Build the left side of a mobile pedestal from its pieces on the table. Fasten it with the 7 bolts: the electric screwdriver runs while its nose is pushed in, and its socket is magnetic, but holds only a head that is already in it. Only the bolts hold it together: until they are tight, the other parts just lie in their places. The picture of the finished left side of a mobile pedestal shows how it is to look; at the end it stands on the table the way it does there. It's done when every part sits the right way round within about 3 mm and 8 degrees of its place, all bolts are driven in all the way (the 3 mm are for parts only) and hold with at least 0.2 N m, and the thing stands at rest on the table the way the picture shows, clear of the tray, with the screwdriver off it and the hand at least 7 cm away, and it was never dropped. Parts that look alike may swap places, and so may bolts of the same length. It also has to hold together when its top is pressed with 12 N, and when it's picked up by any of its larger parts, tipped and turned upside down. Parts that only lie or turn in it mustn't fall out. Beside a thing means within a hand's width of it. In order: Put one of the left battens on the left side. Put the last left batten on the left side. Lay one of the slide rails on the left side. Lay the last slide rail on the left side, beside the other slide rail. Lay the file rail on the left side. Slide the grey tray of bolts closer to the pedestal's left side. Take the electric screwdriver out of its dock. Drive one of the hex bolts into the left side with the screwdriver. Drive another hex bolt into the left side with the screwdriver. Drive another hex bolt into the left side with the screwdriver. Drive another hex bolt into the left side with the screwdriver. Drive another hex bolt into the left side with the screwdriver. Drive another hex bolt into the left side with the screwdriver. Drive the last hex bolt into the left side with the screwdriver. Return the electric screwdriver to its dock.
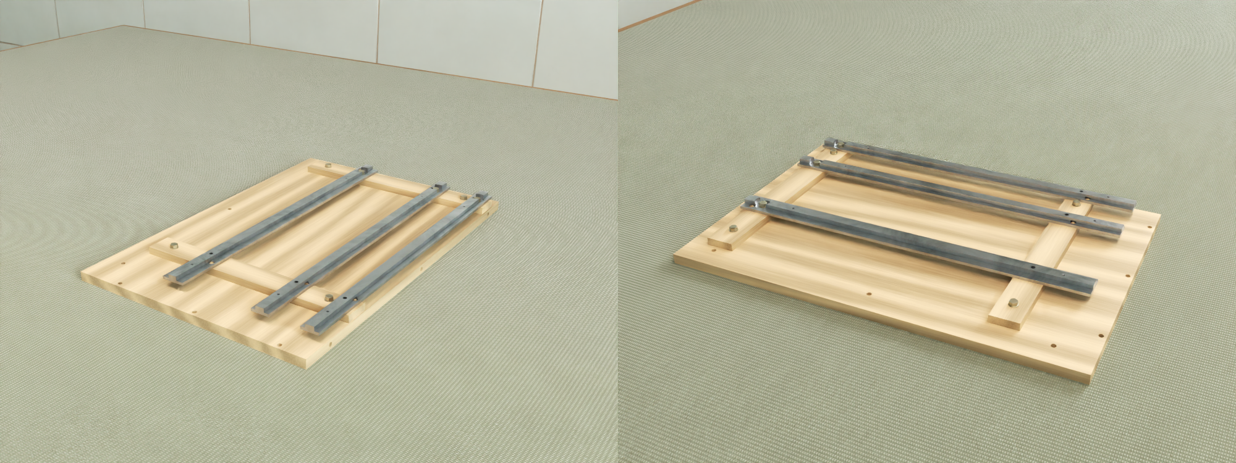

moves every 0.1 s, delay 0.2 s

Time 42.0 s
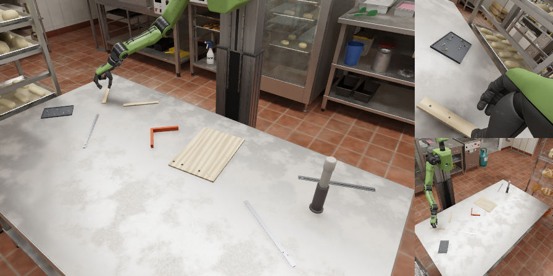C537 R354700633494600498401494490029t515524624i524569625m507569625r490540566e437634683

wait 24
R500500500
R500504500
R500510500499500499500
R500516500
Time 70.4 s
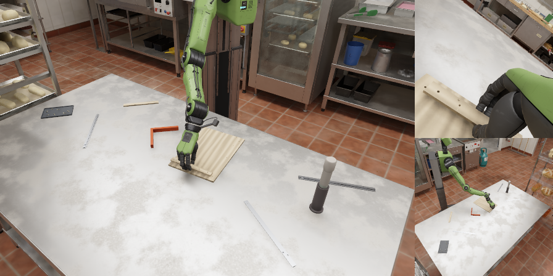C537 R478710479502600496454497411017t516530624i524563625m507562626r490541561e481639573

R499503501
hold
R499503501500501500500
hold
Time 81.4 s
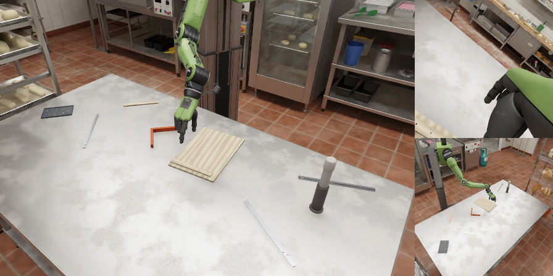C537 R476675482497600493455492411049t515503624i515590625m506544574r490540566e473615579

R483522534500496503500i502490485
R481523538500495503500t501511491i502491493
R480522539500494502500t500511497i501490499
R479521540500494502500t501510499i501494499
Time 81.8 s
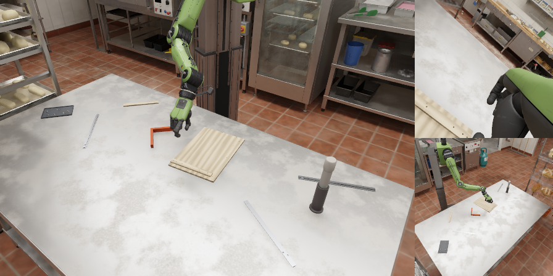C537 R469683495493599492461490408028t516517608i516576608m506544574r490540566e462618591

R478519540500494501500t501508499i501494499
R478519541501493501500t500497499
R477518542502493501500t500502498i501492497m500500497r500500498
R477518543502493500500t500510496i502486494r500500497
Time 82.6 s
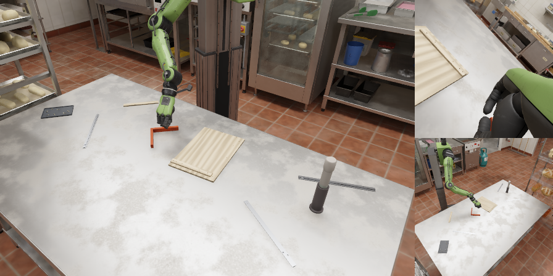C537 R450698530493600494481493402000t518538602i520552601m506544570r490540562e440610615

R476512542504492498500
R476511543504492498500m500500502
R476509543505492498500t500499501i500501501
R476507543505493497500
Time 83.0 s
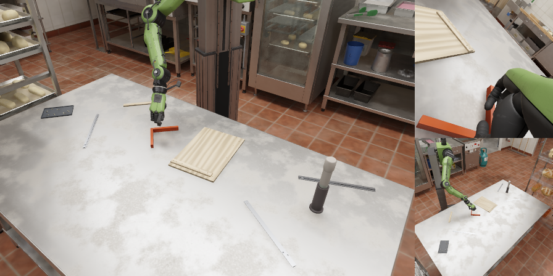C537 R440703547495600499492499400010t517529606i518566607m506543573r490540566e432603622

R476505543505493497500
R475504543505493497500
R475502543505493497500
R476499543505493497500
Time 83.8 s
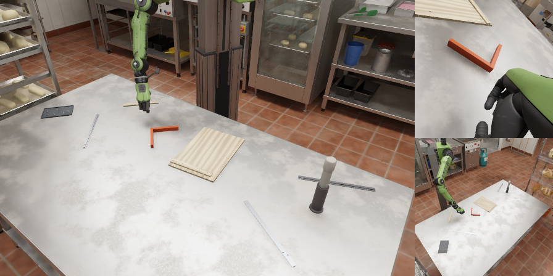C537 R420706584503599513513512402011t517528607i518566608m506543574r490540566e425591632

R479495543503495498500
R483495537503496498500
R488496530502497499500
R491496523502498499500
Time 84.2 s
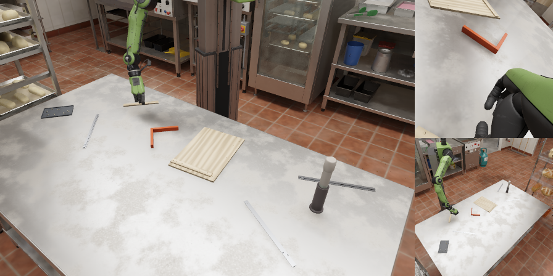C537 R412704601505598518520516403011t517528607i518566608m506543574r490540566e424588637

R494497515501498499500
R497498507
hold
hold
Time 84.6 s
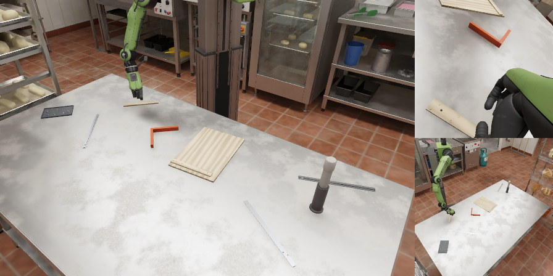C537 R409703608505598519523517404011t517528607i518566608m506543574r490540566e424587640

R500500500
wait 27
R500500501 B500500497
R498500504501501500500 B500500488
R494501511501503500500 B500500474
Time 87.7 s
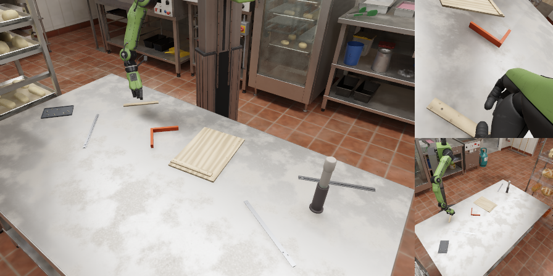C537 R409703608505598519523517404011t517528607i518566608m506543574r490540566e424587640

R490502519501504499500 B500500460
R489503524500505499500 B500500449
R490503525500505499500 B500500440
R493502523501505499500 B500500432
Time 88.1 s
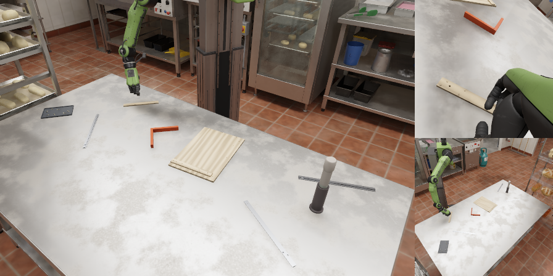C537 R401704628509598519508518402011t517528607i518566608m506543574r490540566e423589653

R496501519501504500500 B500500426
R497501516501503500500 B500500422
R499501512500502500500 B500500420
R500501508500502500500 B500500421
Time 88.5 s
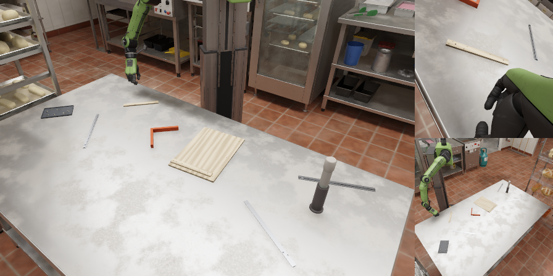C537 R395704664515597517482520404011t517528607i518566608m506543574r490540566e426591678

B500500423
R500500498500500500500 B500500428
R499499493500498500500 B500500435
R498499488500497500500 B500500444
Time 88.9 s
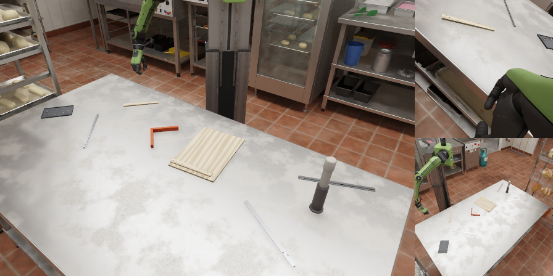C537 R399705695519597513459519411011t517528607i518566608m506543574r490540566e433592700

R497498484500497501500 B500500455
R495498479500496501500 B500500467
R494497476500495501500 B500500480
R494497474500495501500 B500500492
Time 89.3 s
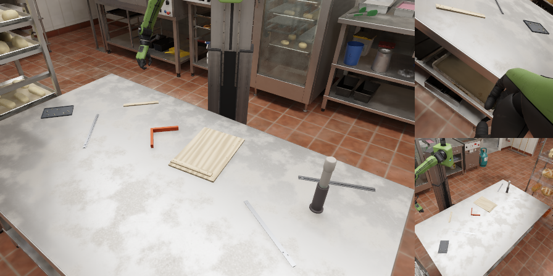C537 R403704707519598511451519415011t517528607i518566608m506543574r490540566e436590712

R495497475500495501500
R496498480500496501500
R498498488500497501500
R499499494
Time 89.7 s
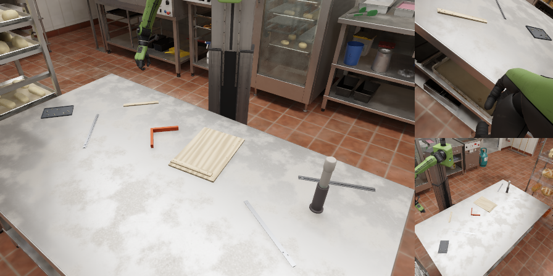C537 R401703699517598512455518412011t517528607i518566608m506543574r490540566e433587712

hold
hold
hold
hold
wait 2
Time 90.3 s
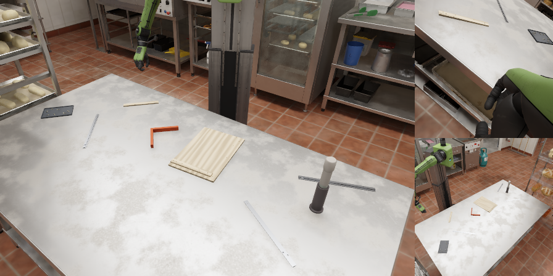C537 R400703697516598512456518412011t517528607i518566608m506543574r490540566e432587712

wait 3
Rt500499500
R500500498500501500500t499494501i499505500
R498501495501503500500
R497502491501505500500t499496500
R497502489501505500500t500499499
R496502487502507500500
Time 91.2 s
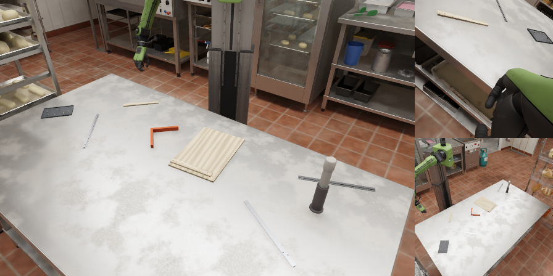C537 R400703696517598512454519413018t517523608i517570608m506543574r490540566e432587711

R495502483503510500500
R494502478503513500500
R493502474503516501500
R493502472503518502500
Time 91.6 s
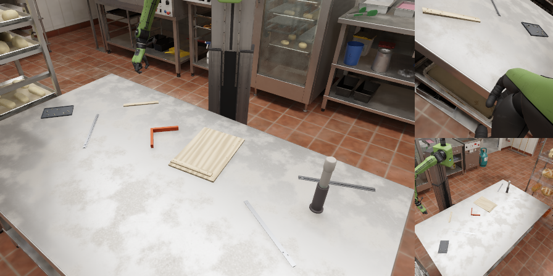C537 R398704690518597513444521420019t517523606i517571608m506543574r490540566e429586710

R494502473503518502500
R496501474502518503500
R497500475502518504500
R499500476502518504500
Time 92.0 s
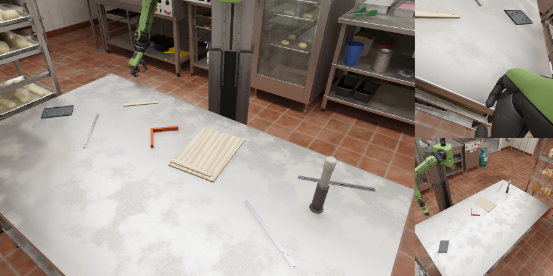C537 R396705678519597512425523438019t517523606i517571608m506543574r490540566e427587707

R500501477501518504500
R501501478500518504500
R502501479500518505500
R503501480500518505500
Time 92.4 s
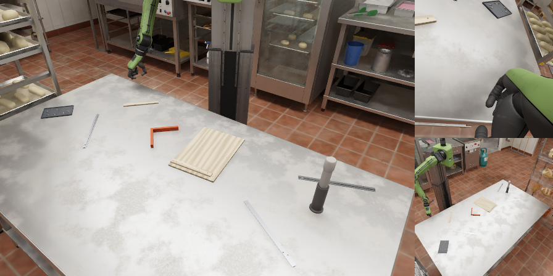C537 R395705669516598509410519460019t517523606i517571608m506543574r490540566e428590706

R503500480500518505500
R503500481500518504500
R503501480500518504500
R504501480500518504500
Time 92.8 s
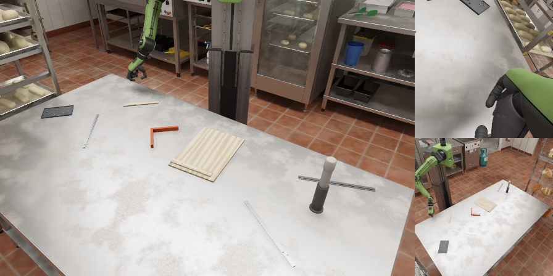C537 R396705660512599505402512486019t517523606i517571608m506543574r490540566e431597703

R504501480500518504500
R504501480500518503500
R503500479499518503500
R503500480500519503500
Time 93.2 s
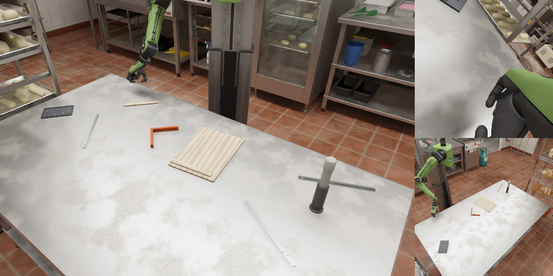C537 R397706652507600503401507512019t517523606i517571608m506543574r490540566e435606698

R503501480500519503500
R504501479500518502500
R504500479500518502500
R504499479500519502500
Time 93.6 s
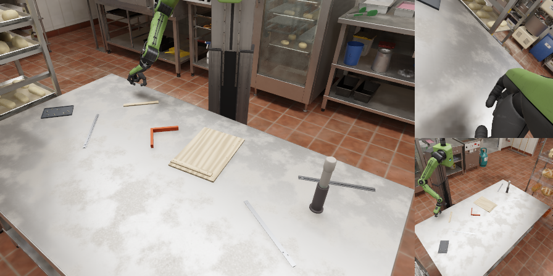C537 R398706643504600500408503538019t517523606i517571608m506543574r490540566e439615689

R504498479501519502500
R505498479501518502500
R504498479501518502500
R504498479500519502500
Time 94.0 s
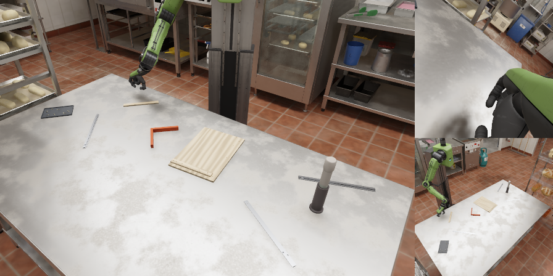C537 R400706634501600500421500562019t517523606i517571608m506543574r490540566e442622677

R505497478500519502500
R506496479501518502500
R507494478501518502500
R508494477501518502500
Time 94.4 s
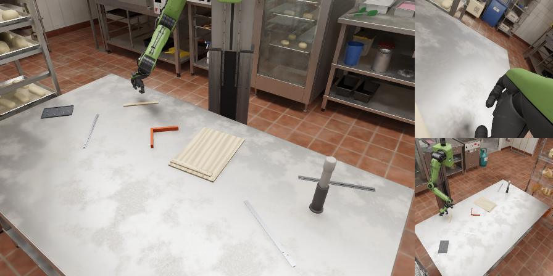C537 R402705625498600501441498580019t517523606i517571608m506543574r490540566e444626664

R508494477501518503500
R507495479501517503500
R506495482500515503500
R505496485500511502500
